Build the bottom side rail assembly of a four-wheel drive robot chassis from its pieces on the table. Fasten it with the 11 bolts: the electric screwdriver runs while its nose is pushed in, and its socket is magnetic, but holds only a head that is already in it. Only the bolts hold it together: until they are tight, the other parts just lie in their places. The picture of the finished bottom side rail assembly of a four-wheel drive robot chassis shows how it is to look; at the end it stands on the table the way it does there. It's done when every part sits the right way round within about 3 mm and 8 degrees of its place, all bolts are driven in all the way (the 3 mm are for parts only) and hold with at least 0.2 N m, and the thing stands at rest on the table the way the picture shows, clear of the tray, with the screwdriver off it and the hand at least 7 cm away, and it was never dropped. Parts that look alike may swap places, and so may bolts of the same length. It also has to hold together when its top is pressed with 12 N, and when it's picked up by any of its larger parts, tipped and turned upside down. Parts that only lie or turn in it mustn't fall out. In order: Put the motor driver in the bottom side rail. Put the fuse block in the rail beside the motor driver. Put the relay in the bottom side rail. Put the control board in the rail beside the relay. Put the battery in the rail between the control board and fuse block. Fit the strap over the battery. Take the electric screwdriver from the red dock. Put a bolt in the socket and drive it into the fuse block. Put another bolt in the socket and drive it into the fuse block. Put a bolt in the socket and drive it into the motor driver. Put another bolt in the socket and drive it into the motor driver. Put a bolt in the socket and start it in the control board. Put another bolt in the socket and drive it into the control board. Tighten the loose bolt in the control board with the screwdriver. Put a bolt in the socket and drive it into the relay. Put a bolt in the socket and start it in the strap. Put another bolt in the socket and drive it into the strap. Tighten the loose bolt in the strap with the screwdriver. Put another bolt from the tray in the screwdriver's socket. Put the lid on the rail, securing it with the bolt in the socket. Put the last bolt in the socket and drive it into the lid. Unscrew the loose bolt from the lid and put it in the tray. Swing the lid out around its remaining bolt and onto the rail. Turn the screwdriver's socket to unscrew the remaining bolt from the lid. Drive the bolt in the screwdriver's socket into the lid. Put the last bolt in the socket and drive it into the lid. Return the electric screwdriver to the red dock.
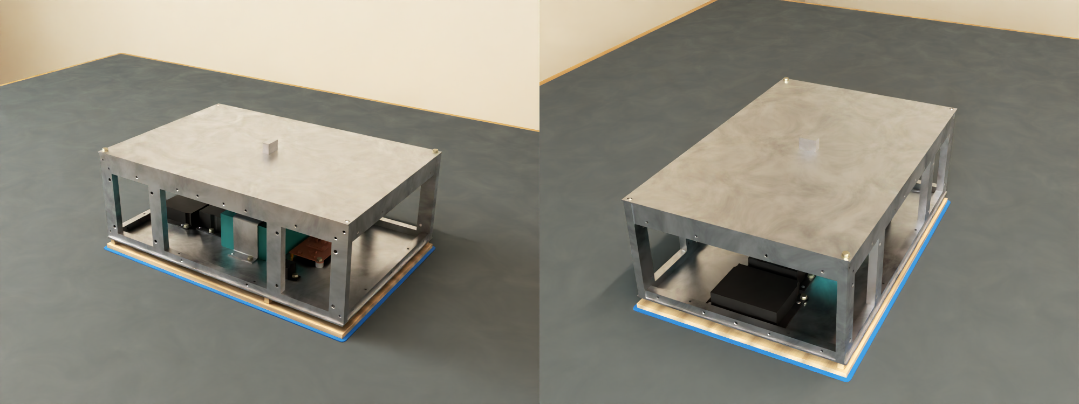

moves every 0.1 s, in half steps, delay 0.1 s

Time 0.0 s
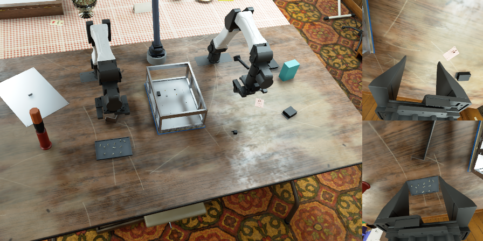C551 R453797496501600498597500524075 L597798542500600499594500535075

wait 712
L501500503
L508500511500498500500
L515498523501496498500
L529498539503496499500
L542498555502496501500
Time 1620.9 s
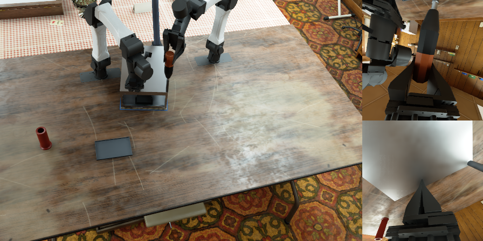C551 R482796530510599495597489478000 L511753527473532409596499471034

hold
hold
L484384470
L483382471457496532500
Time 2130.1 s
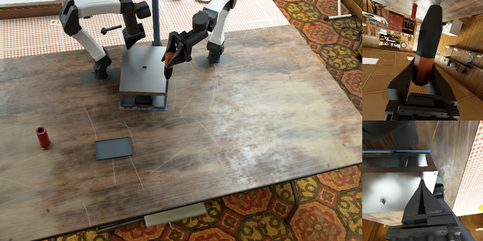C551 R462796593519598505476499597000 L508753524423522440562502421036

L521440454471478508500
L528444449472476506500
L535448444472472506500
L541450440473468504500
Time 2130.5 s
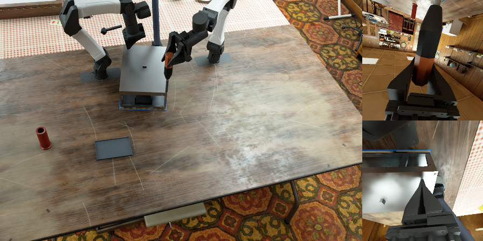C551 R462796593519598505476499597000 L508753524423522440562502422036

L547454434474466503500
L552458428473462500500
L556458425474460498500
R487512491 L555458427
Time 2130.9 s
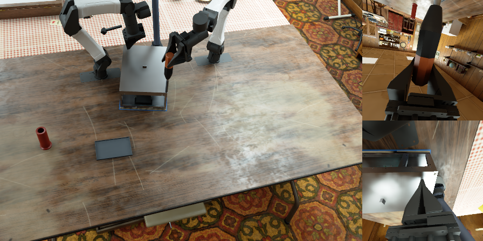C551 R462796593519598505476499597000 L509754524423522440562503422036

hold
hold
hold
hold
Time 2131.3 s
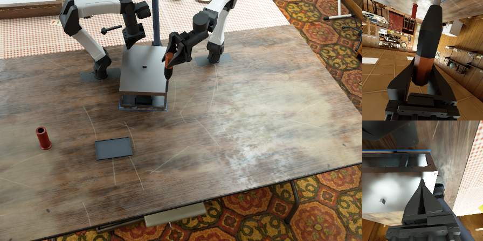C551 R462796593519598505476499597000 L508754524423523440562503421036

hold
hold
hold
hold
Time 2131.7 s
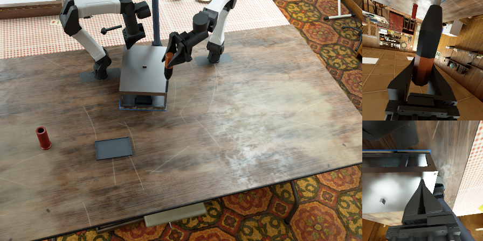C551 R462796593519598505476499597000 L508754524423523441562503421036

hold
hold
hold
hold
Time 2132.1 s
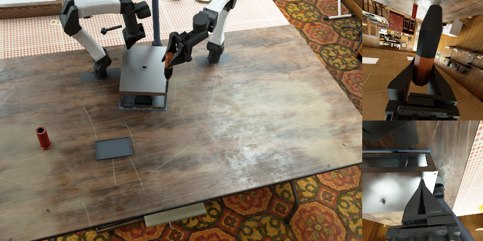C551 R462796593519598505476499597000 L508754524423523441561503421036

hold
hold
hold
hold
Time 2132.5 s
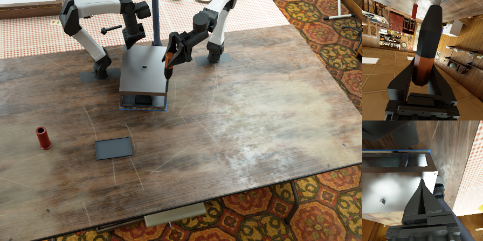C551 R462796593519598505476499597000 L509754524423523441561503421036

hold
hold
hold
hold
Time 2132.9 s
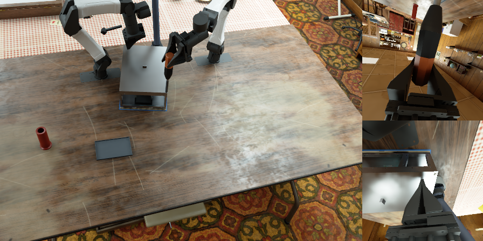C551 R462796593519598505476499597000 L509754524423523441561503421036

hold
hold
hold
hold
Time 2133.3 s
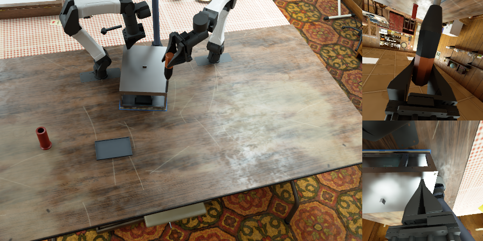C551 R462796593519598505476499597000 L509754524423523441561503421036

hold
hold
hold
hold
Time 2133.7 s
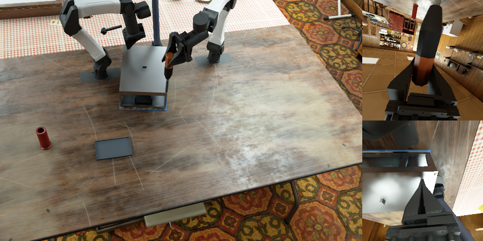C551 R462796593519598505476499597000 L509754524423523441561503421036

hold
hold
hold
hold
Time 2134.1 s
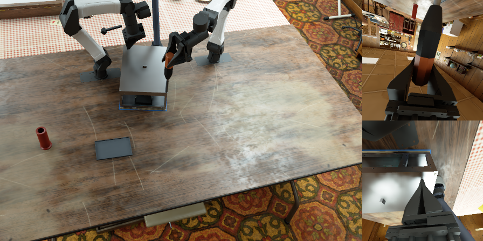C551 R462796593519598505476499597000 L509754524423523441561503421036

hold
hold
hold
hold
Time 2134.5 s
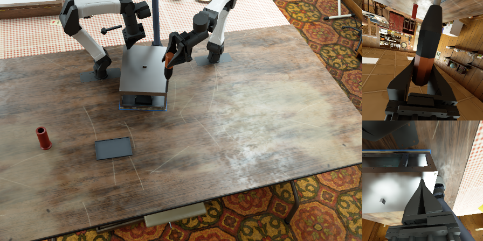C551 R462796593519598505476499597000 L509754524423523441561503421036

hold
hold
hold
hold
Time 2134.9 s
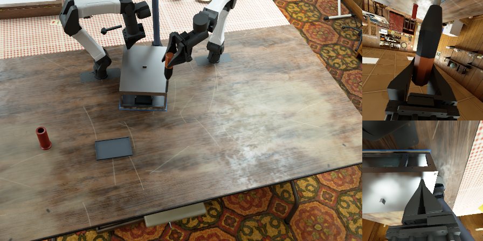C551 R462796593519598505476499597000 L509754524423523441561503421036

hold
hold
hold
L557458426473456500500
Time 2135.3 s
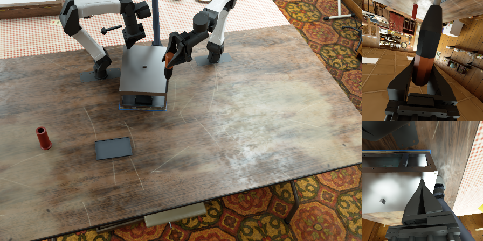C551 R462796593519598505476499597000 L509754524423523441561503421036

L563460420472452497500
L570462414473448495500
L579464410472444493500
L584466408472442493500
